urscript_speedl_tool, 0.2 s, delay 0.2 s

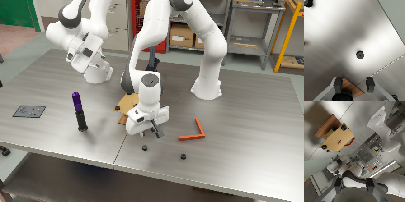R -257 600 1111, 85 48 -21, 50 -61 61, 42. L -14 795 815, -4 100 2, -85 -2 -52, 44. Camera 1653, 0 61 80, 100 -1 0

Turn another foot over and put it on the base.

speedl(in_tool([-0.120, -0.018, -0.040, -0.56, -0.57, -0.03]), a=5) # right
rq_move(122) # right
speedl(in_tool([0.000, 0.017, 0.066, 0.01, 0.00, 0.01]), a=5) # left
rq_move(116) # left
